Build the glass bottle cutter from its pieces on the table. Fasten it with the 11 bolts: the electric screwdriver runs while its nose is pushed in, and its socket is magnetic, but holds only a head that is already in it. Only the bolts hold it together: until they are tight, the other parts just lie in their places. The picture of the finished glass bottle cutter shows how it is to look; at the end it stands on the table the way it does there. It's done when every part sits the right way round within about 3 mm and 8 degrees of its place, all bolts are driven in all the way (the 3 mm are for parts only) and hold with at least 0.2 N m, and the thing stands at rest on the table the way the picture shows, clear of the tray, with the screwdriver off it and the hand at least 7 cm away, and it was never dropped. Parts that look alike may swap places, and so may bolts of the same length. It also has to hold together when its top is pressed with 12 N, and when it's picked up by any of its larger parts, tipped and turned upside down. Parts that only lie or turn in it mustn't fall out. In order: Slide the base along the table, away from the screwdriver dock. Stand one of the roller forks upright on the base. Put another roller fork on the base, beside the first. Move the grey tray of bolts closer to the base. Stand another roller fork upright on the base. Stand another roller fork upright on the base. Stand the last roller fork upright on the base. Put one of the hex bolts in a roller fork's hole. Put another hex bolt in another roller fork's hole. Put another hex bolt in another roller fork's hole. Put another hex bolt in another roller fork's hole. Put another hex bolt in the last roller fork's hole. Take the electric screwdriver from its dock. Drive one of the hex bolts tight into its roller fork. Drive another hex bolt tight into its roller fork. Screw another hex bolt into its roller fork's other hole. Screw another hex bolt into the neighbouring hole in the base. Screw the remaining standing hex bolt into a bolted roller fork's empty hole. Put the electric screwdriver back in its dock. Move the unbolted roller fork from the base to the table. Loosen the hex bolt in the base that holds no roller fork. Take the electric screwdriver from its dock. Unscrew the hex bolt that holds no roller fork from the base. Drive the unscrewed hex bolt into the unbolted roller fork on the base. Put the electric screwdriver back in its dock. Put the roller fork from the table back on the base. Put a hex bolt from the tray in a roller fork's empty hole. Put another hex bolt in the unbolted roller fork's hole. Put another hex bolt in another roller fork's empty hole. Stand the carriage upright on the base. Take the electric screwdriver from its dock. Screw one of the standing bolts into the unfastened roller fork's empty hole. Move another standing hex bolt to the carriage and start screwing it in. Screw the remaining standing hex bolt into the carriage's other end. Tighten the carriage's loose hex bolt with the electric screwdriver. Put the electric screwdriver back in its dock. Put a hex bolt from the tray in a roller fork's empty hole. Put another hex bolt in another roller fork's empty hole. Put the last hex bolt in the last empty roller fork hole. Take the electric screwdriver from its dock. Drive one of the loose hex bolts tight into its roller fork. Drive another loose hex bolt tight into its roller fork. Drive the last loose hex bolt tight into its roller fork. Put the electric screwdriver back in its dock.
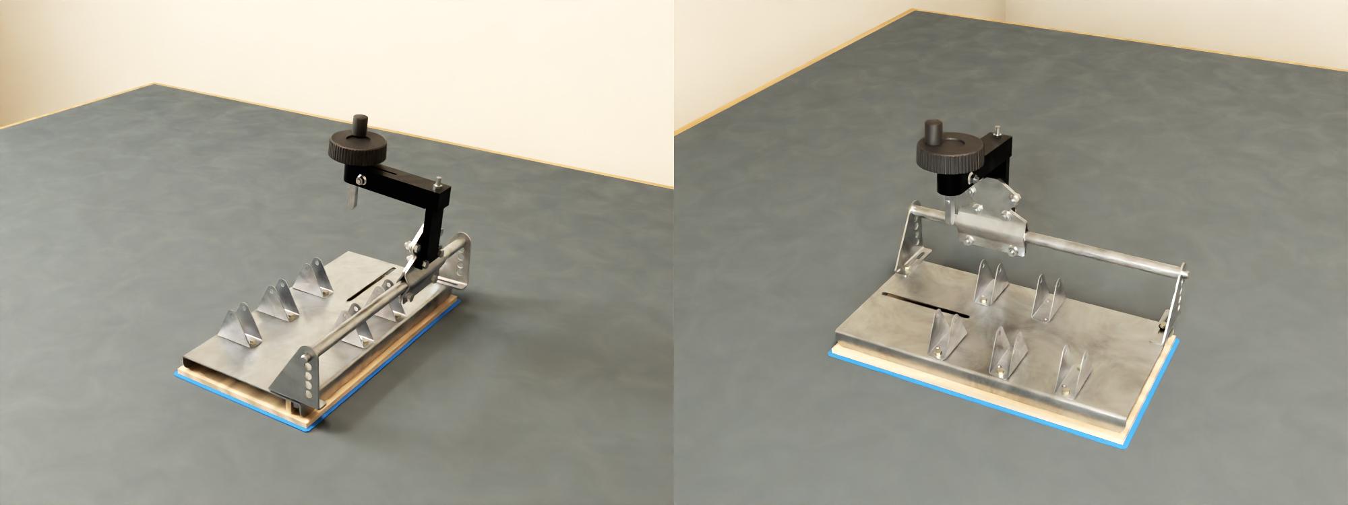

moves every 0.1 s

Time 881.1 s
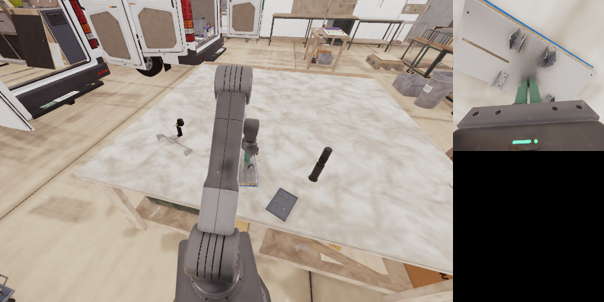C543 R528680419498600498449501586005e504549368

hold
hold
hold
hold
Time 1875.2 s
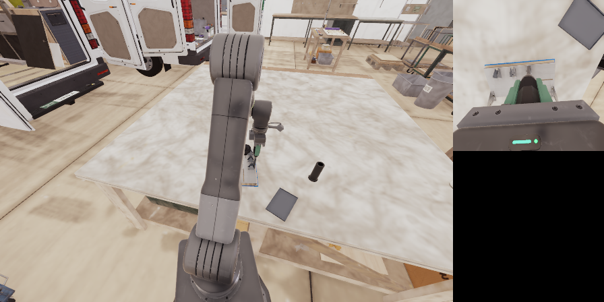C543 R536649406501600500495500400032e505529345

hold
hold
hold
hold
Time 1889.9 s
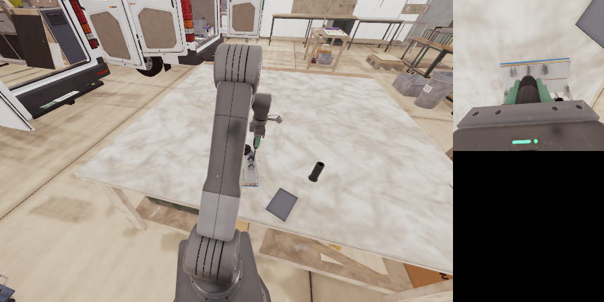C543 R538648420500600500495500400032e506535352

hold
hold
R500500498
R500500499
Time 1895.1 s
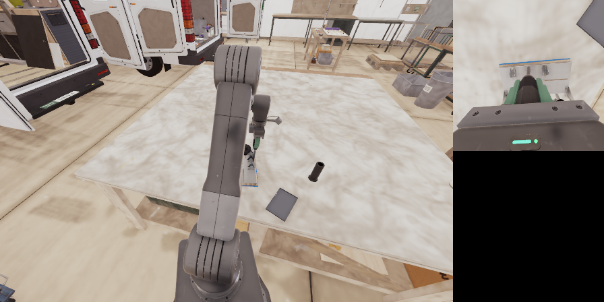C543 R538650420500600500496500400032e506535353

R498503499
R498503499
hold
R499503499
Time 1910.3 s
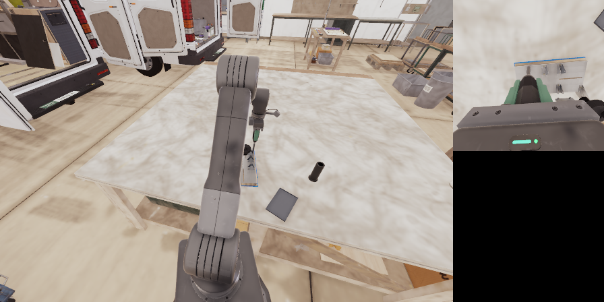C543 R539649434500600501495501400032e506542361

hold
hold
hold
hold
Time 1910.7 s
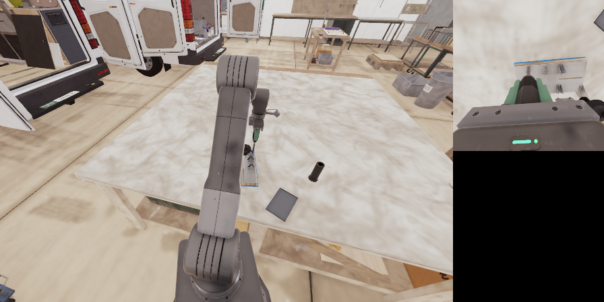C543 R539649434500600501495501400032e506542361

hold
hold
hold
hold
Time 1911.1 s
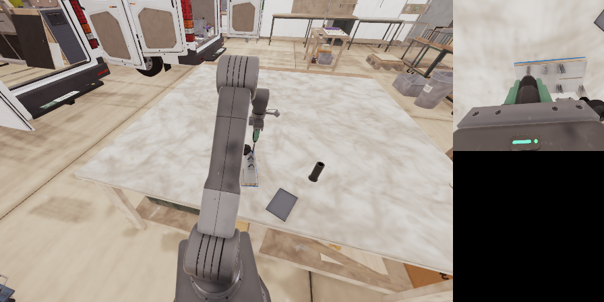C543 R539649434500600501495501400032e506542360

R500501498
R500502498
R500503498
R499503499
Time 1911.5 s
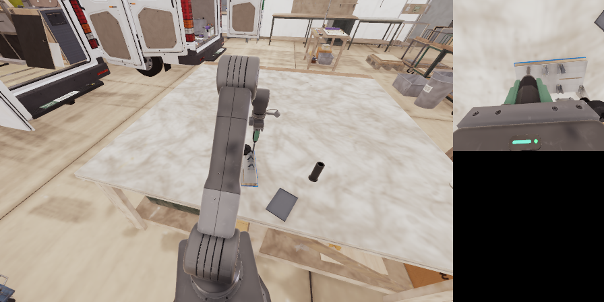C543 R539649434500600501495501400032e507542361

R499503498
R499503498
R499503498
hold
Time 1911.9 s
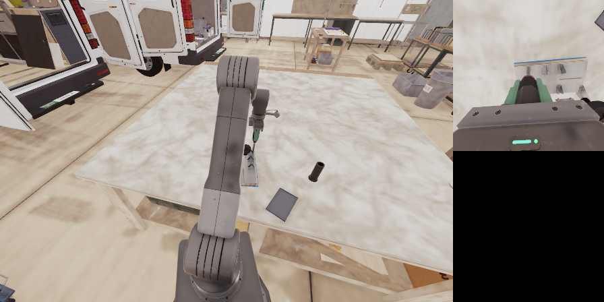C543 R539649434500600501495501400032e507542361

hold
R499503498
hold
hold
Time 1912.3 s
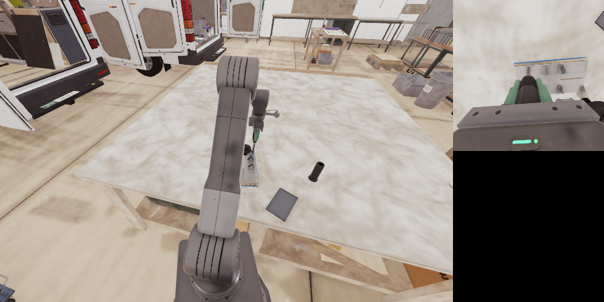C543 R539650434500600501495501400032e507542361

hold
hold
R499503498
hold
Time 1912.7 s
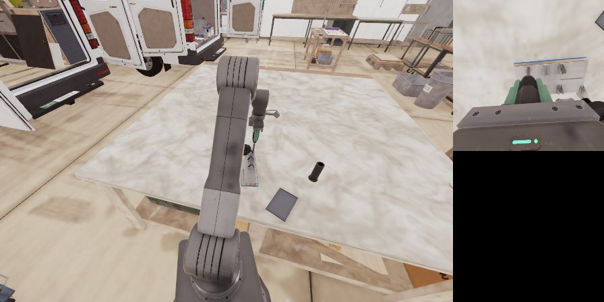C543 R539650434500600501495501400032e507542361

hold
hold
R499502499
hold
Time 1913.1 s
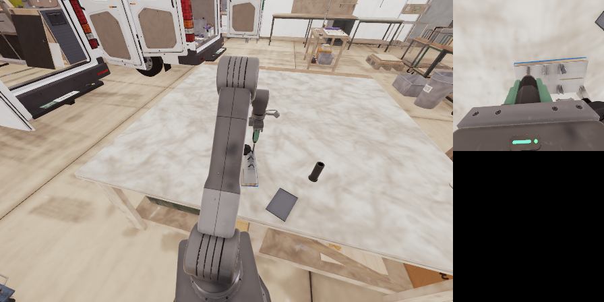C543 R539650434500600501495501400032e507543361

R499503499
hold
hold
hold
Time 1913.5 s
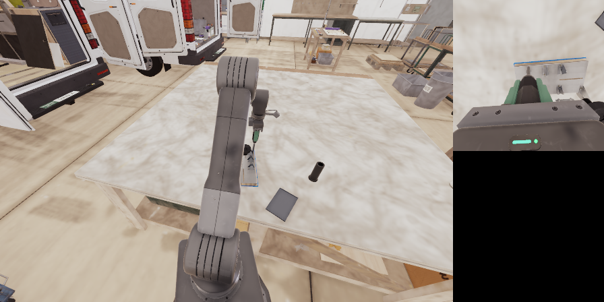C543 R539650434501600500495501400032e507543362

hold
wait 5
R500501498
R500498498
hold
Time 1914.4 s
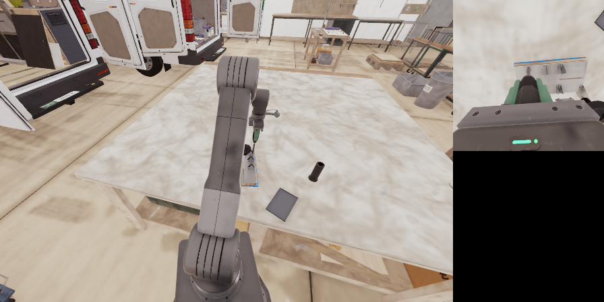C543 R539649434500600501495501400032e507543361

hold
hold
R499500498
hold
hold
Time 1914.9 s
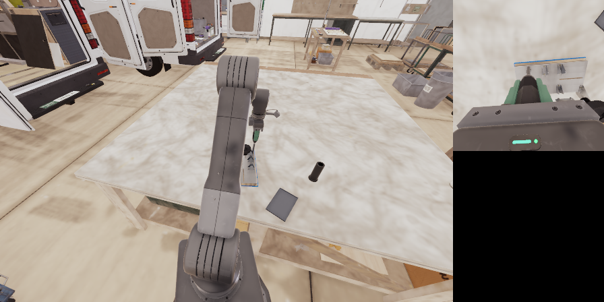C543 R539649434500600501495501400032e507542361

hold
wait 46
R499499498
R499498499
R500496499
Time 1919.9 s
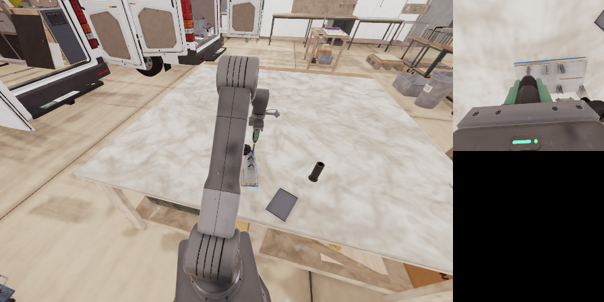C543 R539649434500600501495501400032e507542361

R500494499
R500491499
R500488498
R501489498
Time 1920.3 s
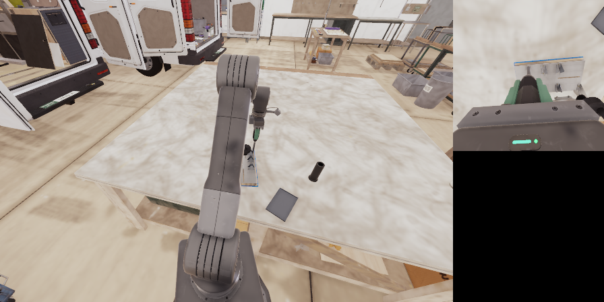C543 R539646434500600500495500400032e507542360

R502490498
R508486494
R517481489
R527477484
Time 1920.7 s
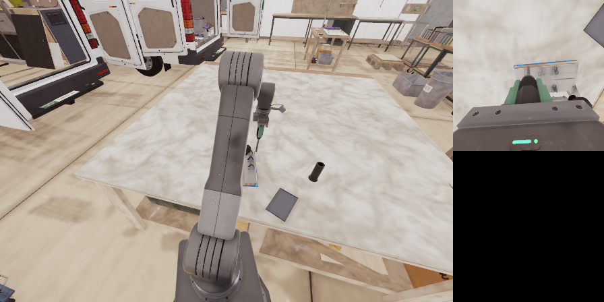C543 R543641431500600500495500400032e508539357

R535476480
R539475477
R541474475
R541476476500500499500
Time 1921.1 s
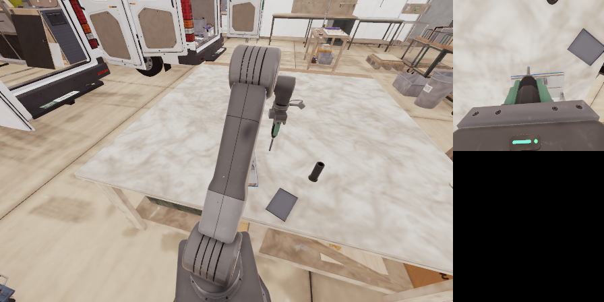C543 R559632422500600500495500400032e515535350

R541479478
R541482478
R543484476
R543484475500500499500
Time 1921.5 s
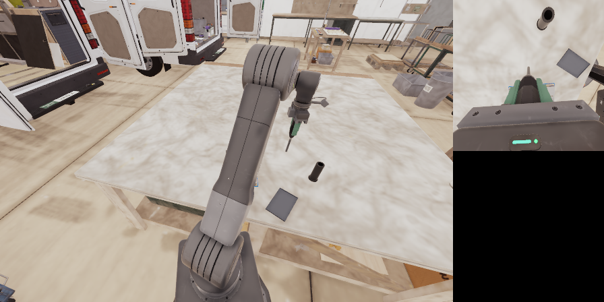C543 R577624413500600500495500400032e522534345

R543484475
R542485475
R543488474
R544492474
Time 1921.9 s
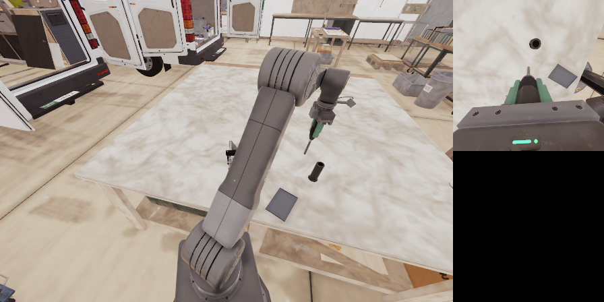C543 R598618401501600500495500400032e530535341

R545496475500500499500
R539500478
R530502483
R519503489
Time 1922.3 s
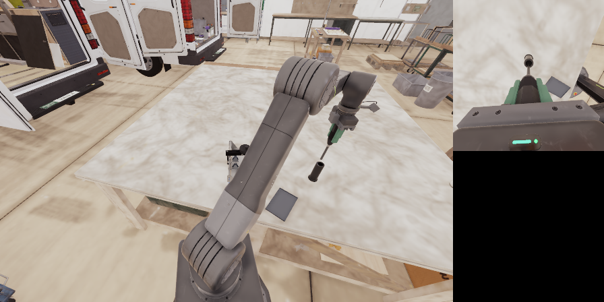C543 R613619393501600500495500400032e539538339

R509503494
R502502497
R500500499
hold
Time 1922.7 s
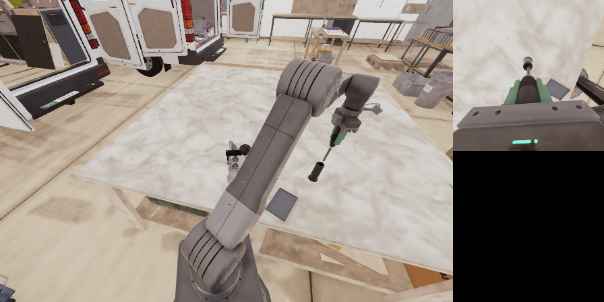C543 R615621392501600500495500400032e541539339

hold
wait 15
R498500499
R497502499
R497507499
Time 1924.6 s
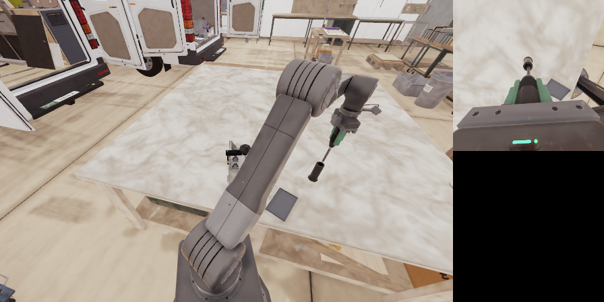C543 R615621392501600500495500400032e541540340

R498512500
R498519501
R498523501
R497526500
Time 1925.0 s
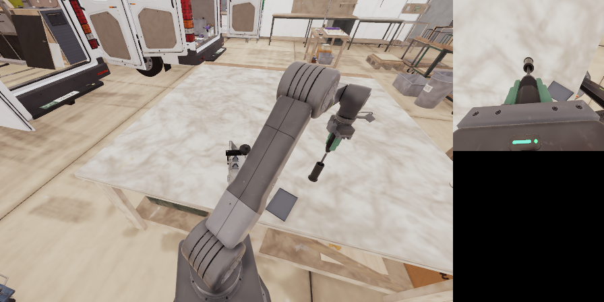C543 R614631393501600500495500400032e542541341

R497527499
R498529499
R501530498
R501528498
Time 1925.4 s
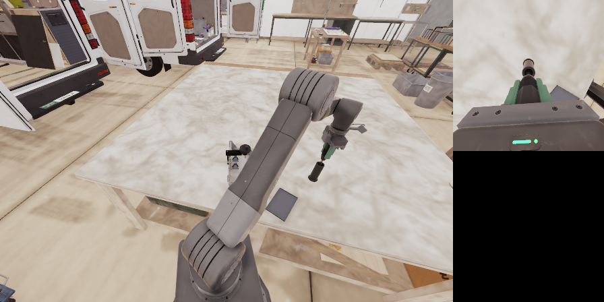C543 R614645393501600500495500400032e545545344

R500524499
R499518499
R499513499
R499507499
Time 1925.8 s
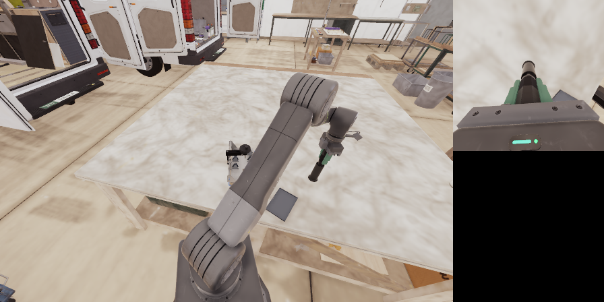C543 R614652393501600500495500400032e547549346

R499503498
R499500499
hold
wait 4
R499499499500500500518
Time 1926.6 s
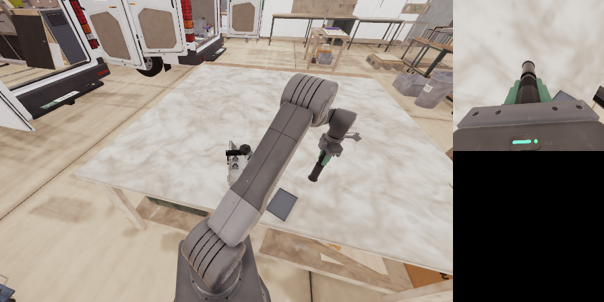C543 R614653393501600499495500400032e547549347

hold
hold
hold
hold
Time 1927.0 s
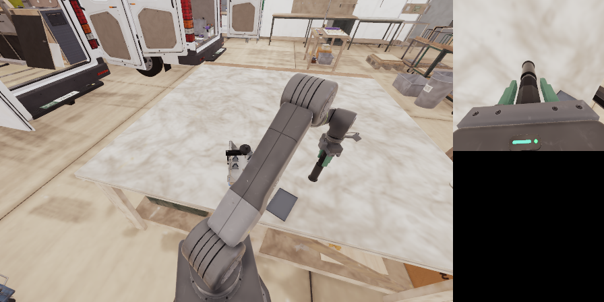C543 R614653393501600499495499400050e547549347

hold
R499497499
R500491499
R500482499
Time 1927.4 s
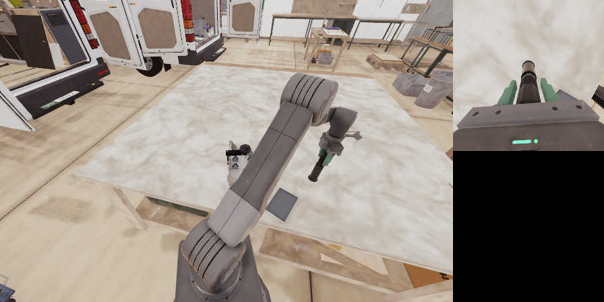C543 R614651393501600499495499400050e547549346

R499471499
R498462500
R498458500
R499460499
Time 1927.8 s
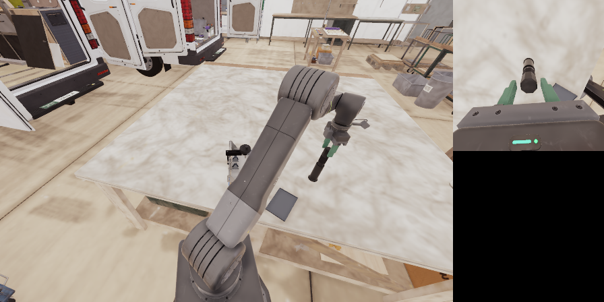C543 R614635393501600499495500400050e544544343

R499470498
R499481499
R499491499
hold
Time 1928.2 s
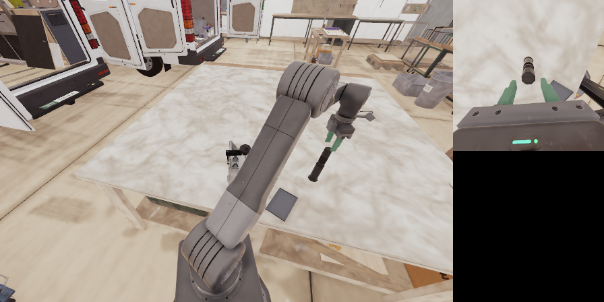C543 R614629393501600499495499400050e542541341

hold
hold
hold
hold
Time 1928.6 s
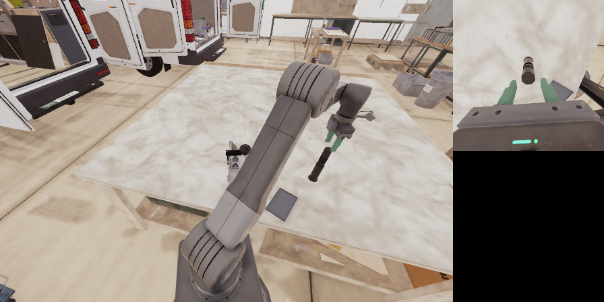C543 R614629393501600499495499400050e542541341

hold
hold
hold
hold
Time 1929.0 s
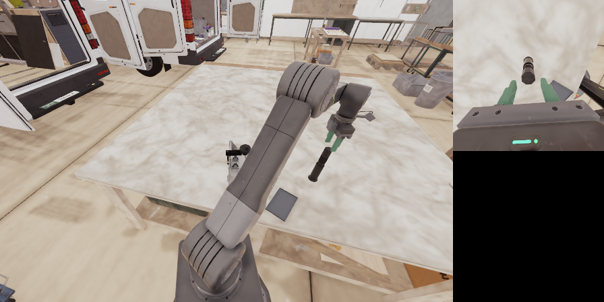C543 R614629393501600499495499400050e542541341

done
